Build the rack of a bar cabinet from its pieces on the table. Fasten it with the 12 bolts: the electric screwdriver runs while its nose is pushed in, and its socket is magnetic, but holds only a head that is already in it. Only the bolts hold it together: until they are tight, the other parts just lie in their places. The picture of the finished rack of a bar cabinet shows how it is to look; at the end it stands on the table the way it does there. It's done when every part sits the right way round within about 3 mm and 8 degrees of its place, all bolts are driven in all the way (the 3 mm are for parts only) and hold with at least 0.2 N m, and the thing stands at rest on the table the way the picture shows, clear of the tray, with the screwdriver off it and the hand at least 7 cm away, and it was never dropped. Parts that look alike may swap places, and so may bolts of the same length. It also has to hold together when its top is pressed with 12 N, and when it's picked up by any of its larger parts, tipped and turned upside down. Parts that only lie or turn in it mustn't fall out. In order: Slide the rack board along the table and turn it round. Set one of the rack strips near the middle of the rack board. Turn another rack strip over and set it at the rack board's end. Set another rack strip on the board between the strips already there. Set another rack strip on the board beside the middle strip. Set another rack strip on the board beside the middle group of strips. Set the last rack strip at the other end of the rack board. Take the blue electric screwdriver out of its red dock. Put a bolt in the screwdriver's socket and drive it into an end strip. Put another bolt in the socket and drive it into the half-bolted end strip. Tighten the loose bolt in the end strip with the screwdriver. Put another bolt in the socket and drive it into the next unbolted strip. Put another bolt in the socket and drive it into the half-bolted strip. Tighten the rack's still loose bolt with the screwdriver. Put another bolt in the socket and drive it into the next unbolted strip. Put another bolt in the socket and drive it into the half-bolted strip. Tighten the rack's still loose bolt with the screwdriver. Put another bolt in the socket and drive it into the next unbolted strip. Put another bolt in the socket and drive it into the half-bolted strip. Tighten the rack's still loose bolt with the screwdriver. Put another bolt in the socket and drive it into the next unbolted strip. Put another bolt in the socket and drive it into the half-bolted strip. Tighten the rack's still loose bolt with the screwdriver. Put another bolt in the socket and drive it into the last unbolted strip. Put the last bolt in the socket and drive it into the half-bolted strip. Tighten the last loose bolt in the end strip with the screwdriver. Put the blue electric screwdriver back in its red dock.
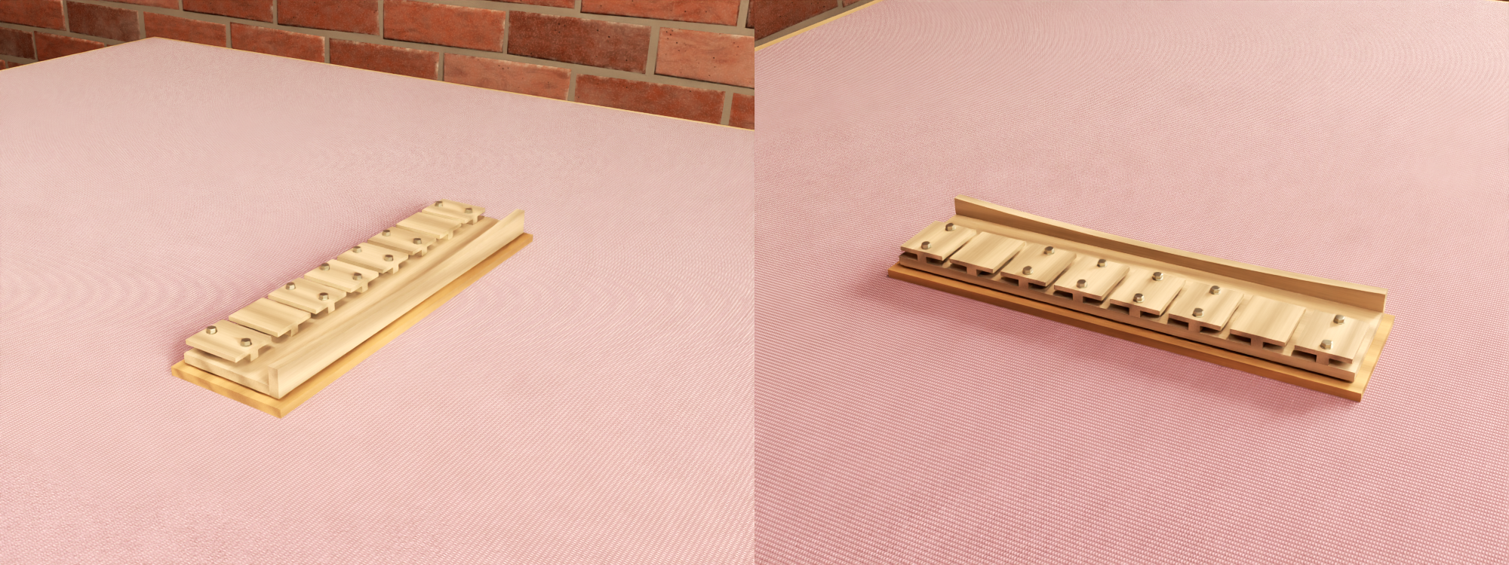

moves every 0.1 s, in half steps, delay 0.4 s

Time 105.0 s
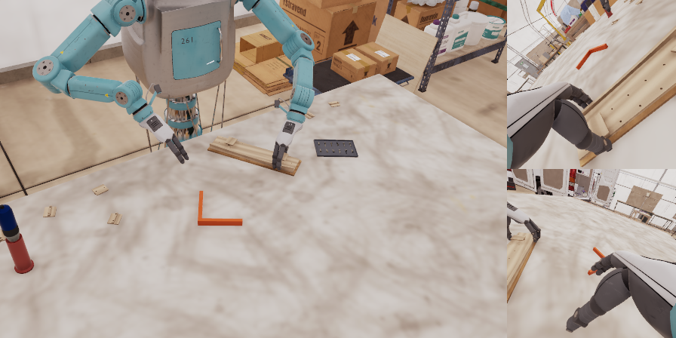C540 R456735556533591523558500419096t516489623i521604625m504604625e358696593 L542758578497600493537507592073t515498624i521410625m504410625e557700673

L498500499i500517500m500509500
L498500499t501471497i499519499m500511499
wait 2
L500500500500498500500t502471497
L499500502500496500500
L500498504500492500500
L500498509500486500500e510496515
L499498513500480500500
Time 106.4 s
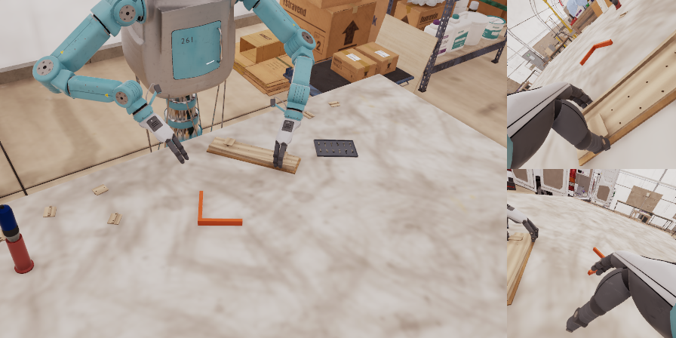C540 R456735556533591523558500419096t516489623i521604625m504604625e358696593 L542758580498600494526506596069t513495624i521411625m504410625e559699675

L492498523500464500500
L491500525500464500500
L489500524500464500500t505471497
L486500524500464500500
L485500524500464500500
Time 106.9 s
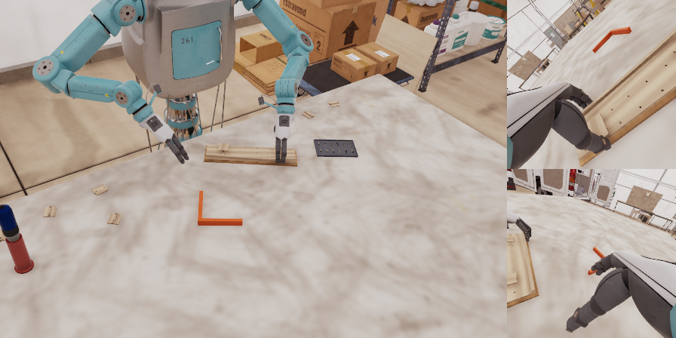C540 R456735556533591523558500419096t516489623i521604625m504604625e358696593 L540758586501600494496506600069t514495624i521411625m504411625e558705683

L485500524500464500500
L483500523500466500500
L480498523498466499500
L481500522500468500500t503471497
L483500518500472500500
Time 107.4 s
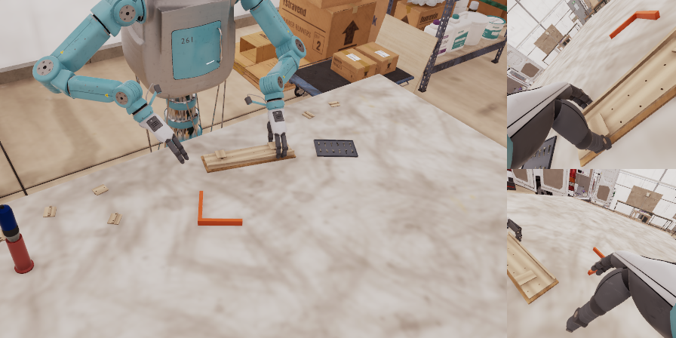C540 R456735556533591523558500419096t516489623i521604625m504604625e358696593 L537758593502600494464506593069t516495625i521411625m504411625e553712688

L488500514501478498500
L488500509501482498500
L493500505500488500500e492502493
L496500503500494500500
L499500502500496500500
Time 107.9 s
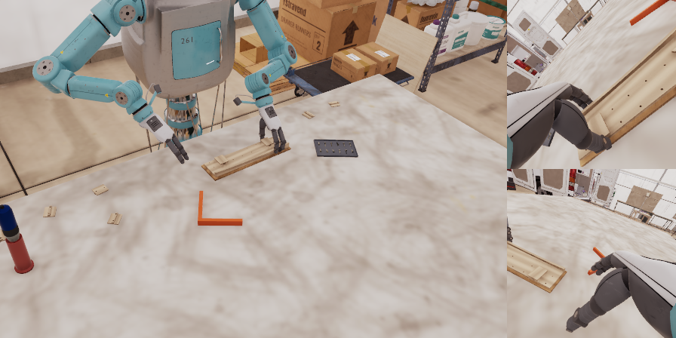C540 R456735556533591523558500419096t516489623i521604625m504604625e358696593 L533758598504600494440507580069t516495625i521411625m504411625e545718689

hold
hold
Lt502471497
hold
hold
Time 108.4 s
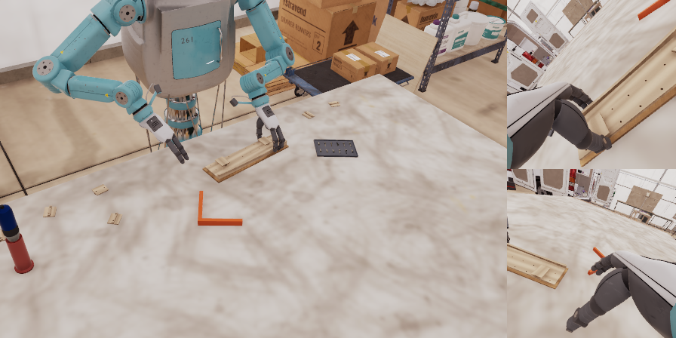C540 R456735556533591523558500419096t516489623i521604625m504604625e358696593 L532758600505600495434507575069t516495625i521411625m504411625e543719688

hold
Lt501482499i500511500m500506500
Lt500497500i500502500m500501500
Lt500501500i500499500m500499500
Lt500501500i500498500m500498500
Lt500501500i500498500m500498500
Lt500502500i500498500m500497500
Lt500507500i500493500m500493500
Lt500512499i500489500m500488500
Li500492500
Li500495499
Li500498499
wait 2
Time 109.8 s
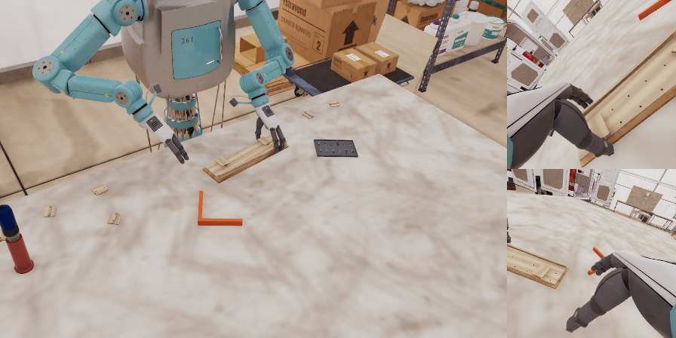C540 R456735556533591523558500419096t516489623i521604625m504604625e358696593 L531758600505600495433507574088t515505624i521402626m504402625e542719688

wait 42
L500498500
L500494500
L500486500
L500474500
L501460498
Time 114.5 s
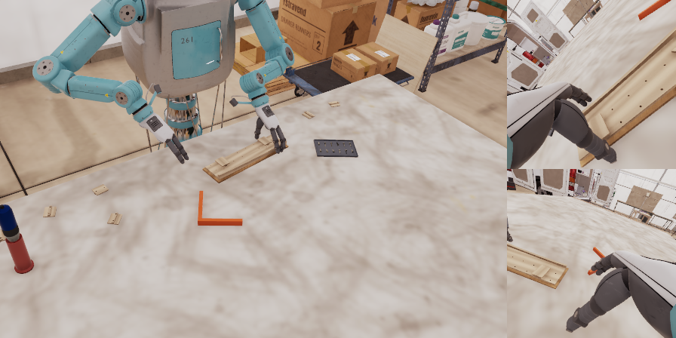C540 R456735556533591523558500419096t516489623i521604625m504604625e358696593 L531758600505600495433507574096t515511623i521396624m504396625e542719688

L501454498
L500454500
L500460500
L501470498
L498482499
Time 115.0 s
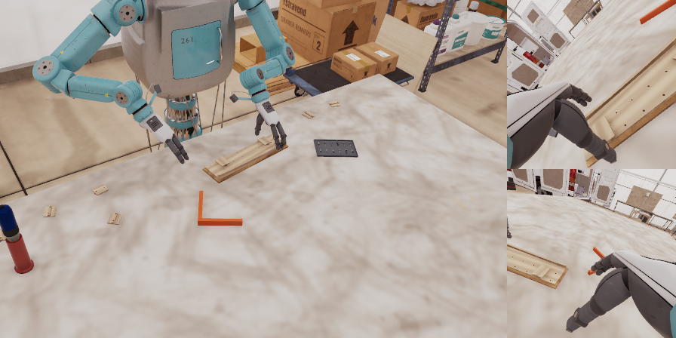C540 R456735556533591523558500419096t516489623i521604625m504604625e358696593 L532753599505600495433507574096t515511623i521396624m504396625e543718687

L498492499
hold
hold
hold
hold
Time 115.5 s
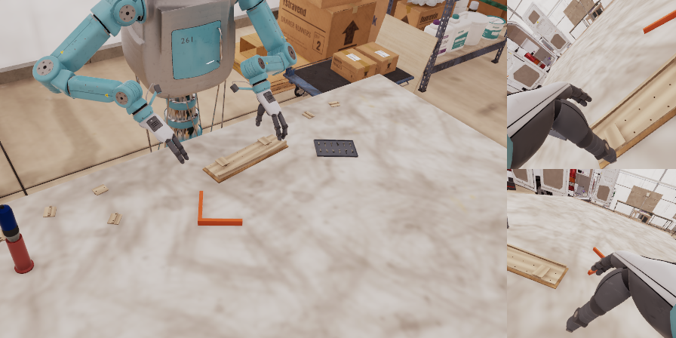C540 R456735556533591523558500419096t516489623i521604625m504604625e358696593 L531744599505600495434507574096t515511623i521396624m504396625e544717684

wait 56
Li499499500m500512500
Li497499500m500539489
Lt500501500i495499500m501555466
Lm502544452
Lt500501500i497500500m502521462
hold
Li499498499m500501494
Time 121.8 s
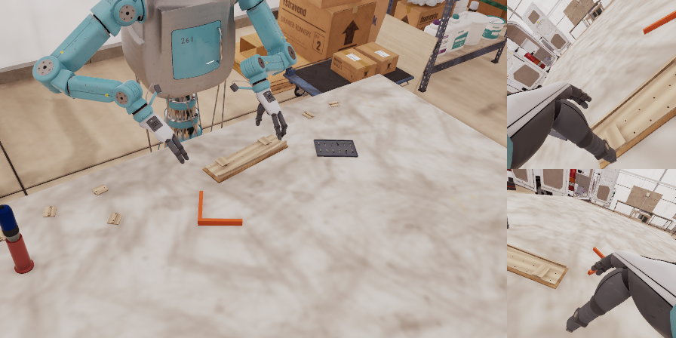C540 R456735556533591523558500419096t516489623i521604625m504604625e358696593 L531743599505600495434507574092t515511623i520395624m504412624e544717684

hold
Lm500500499
hold
Rm500498500
Ri498501500m500481498
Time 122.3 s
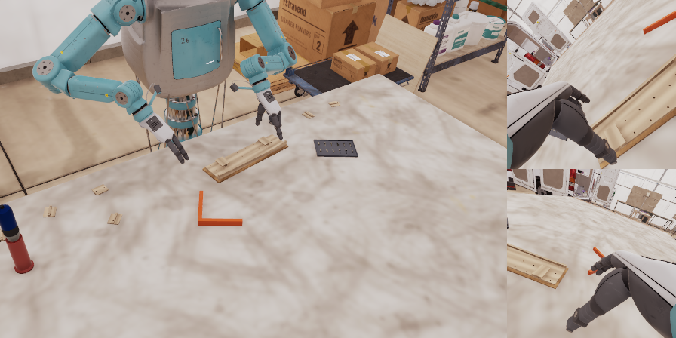C540 R456735556533591523558500419096t516489623i521604625m504604625e358696593 L531743599505600495433507574071t515512623i515395624m506456575e544717684

Rt500499500i496501500m501456485
Ri495501499m502446461
Rt500499500m502461457
Ri498502499m502483469
hold
Rm500498493
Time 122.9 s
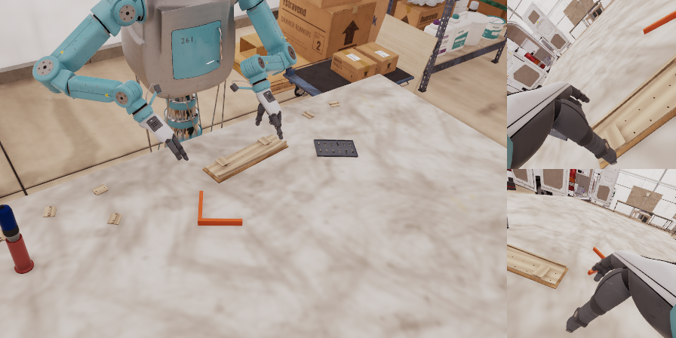C540 R456735556533591523558500419085t515489623i518605624m504571617e358696593 L531743599505600495434507574072t515512623i515394624m506456574e544717684

Rm500500495
hold
hold
hold
hold
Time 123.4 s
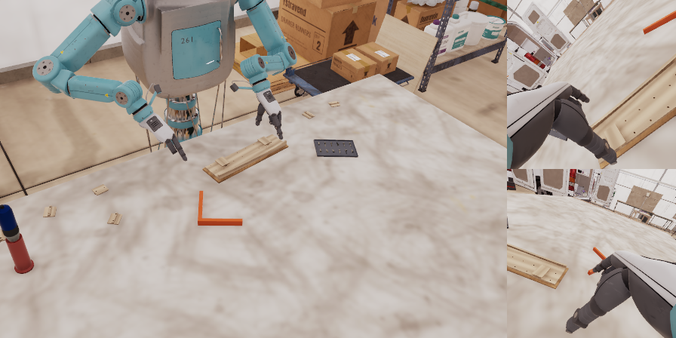C540 R456735556533591523558500419070t515488623i516603624m506543576e358696593 L531743599505600495434507574072t515512623i515394624m506456574e544717684

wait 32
Rt500503501i500498501
R494502499500504500500t499510501i499492501
R484504496498510499500t499515501i499487501
R467508493497518498500t500513499i500488497
R450514491493530496500t500510495i500490492
R434520486494542494500t500510488i500489484
R425522483494554494500t501511484i501491485
R418522482496562495500t500504491i500497493
